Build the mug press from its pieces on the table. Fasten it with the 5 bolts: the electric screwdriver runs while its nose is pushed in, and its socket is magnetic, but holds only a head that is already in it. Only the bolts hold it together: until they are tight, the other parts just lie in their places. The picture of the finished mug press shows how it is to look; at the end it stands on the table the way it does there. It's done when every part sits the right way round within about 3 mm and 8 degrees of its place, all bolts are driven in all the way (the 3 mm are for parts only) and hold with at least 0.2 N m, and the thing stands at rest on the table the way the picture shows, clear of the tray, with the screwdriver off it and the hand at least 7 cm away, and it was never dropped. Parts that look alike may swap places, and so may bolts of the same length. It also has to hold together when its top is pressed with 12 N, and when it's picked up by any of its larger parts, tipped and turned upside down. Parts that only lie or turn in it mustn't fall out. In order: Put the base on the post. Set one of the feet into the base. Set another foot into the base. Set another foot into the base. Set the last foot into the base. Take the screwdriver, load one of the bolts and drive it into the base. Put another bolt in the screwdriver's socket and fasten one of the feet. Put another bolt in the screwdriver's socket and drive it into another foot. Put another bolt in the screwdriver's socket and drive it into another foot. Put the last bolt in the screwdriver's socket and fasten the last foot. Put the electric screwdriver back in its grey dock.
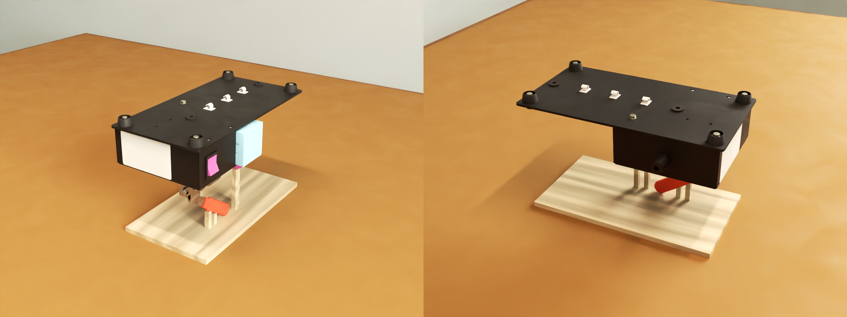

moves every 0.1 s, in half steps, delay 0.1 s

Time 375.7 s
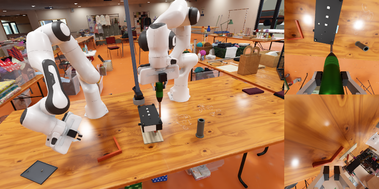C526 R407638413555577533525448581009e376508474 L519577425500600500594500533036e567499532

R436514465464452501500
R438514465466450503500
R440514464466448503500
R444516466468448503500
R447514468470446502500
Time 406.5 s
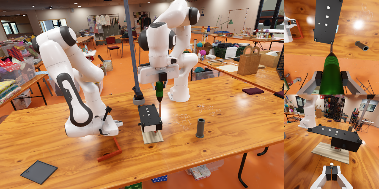C526 R465631435592516537538491408001e388515460 L519577425500600500594500533036e567499532

R506498501514508502500
hold
R500500500
hold
hold
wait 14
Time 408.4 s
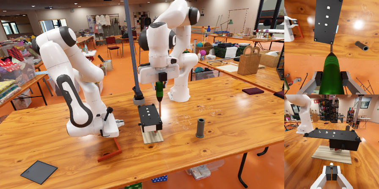C526 R466631435593514533534500406001e388515459 L519577425500600500594500533036e567499532

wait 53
L498496500
L490488503500498500500
L475480506500496500500
L453470511500494498500
L432468516500492498500
L414472521500492500500
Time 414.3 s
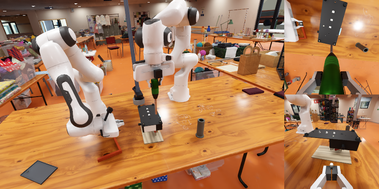C526 R466631435593514533534500406001e388515459 L512572427501600500593499537036e566499532

L402486523500492500500
L398500523500494500500
L398512523500494502500
L400524523500492502500
L408536522500492500500
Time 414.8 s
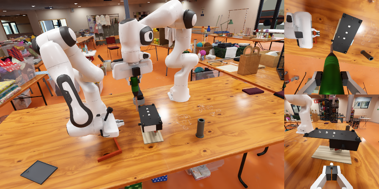C526 R466631435593514533534500406001e388515459 L486571433501600500590499544036e561502526

L420544518500492500500
L437546513498494502500
L461536508498496502500
L481522505
L492508501500498500500
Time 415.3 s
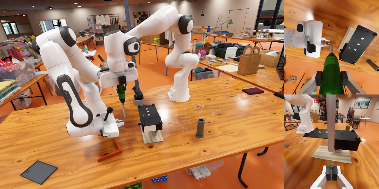C526 R466631435593514533534500406001e388515459 L469582436501600500587499549036e555508517

hold
hold
L502498500
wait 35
L498500500
L495504497
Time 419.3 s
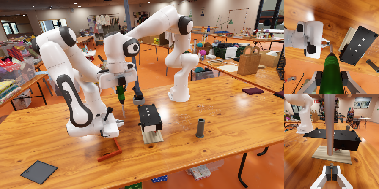C526 R466631435593514533534500406001e388515459 L468583436501600500587499550036e555508517

L491510493500500502500
L491512493
L491510495
L493504497498500500500
hold
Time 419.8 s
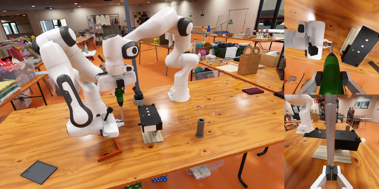C526 R466631435593514533534500406001e388515459 L466586435500600500587500550036e554510514

hold
L500498500
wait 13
L502500500
L502502500
L502504500
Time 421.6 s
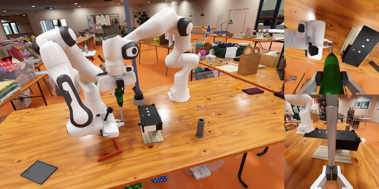C526 R466631435593514533534500406001e388515459 L466586435500600500587500550036e554510514

L500504500500498500500
L500504500500496500500
L500502500500494500500
R500498500 L500500500500492500500
L500500500500488500500
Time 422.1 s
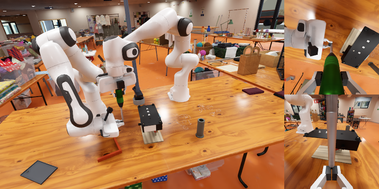C526 R466631435593514533534500406001e388515459 L466587435500600500585500553036e554510514

L500500500500486500500
L500500500500488500500
L500500500500488500500
L500500500500488500500
L500500500500488500500
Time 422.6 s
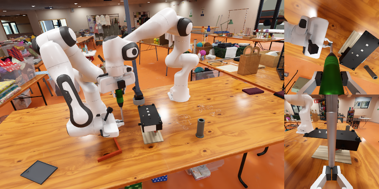C526 R466631435593514533534500406001e388515459 L466587435500600500578500563036e553510514

L500500500500490500500
L500500500500492500500
L500500500500494500500
hold
hold
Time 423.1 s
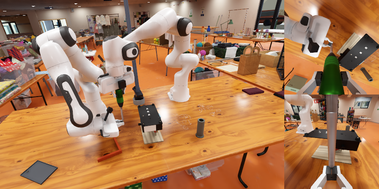C526 R466631435593514533534500406001e388515459 L466587435500600500573500569036e553510515

hold
hold
hold
hold
hold
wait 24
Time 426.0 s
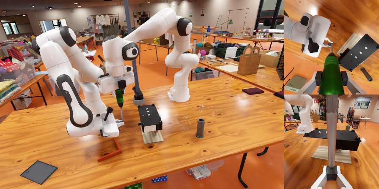C526 R466631435593514533534500406000e388515459 L466587435500600500573500568036e553510515

hold
hold
hold
hold
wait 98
R500500500500500498514
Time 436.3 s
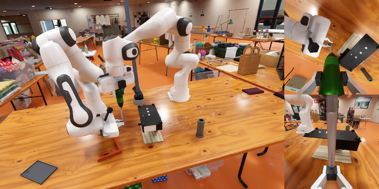C526 R466631435593514533534500406000e388515459 L466587435500600500573500569036e553510515

hold
hold
hold
hold
R498500498 L500494500
R493500497 L500490500
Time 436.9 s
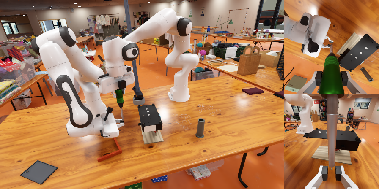C526 R466631435593513533534500406014e388515459 L466587435500600500573500569036e553510514

R487498496 L500484500
R483498492500500502500 L503478504500504500500
R474498490499500506500 L508468513500510500500
R463498485498498510495 L516462526500518500500
R448498479497498519500 L527460543498524500500
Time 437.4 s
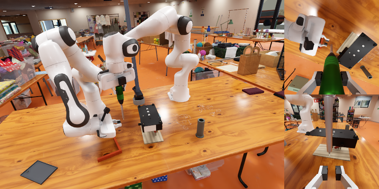C526 R461630434593516534534500406014e387514460 L467582437500600500576500565036e554508517

R433502474494496527500 L537464559500528500500
R420504465491494532500 L545470570500528500500
R411508461491494534500 L550480577502526498500
R407510457493496533500 L553490581502524498500
R407512457493498531500e490492516 L553498581502520498500
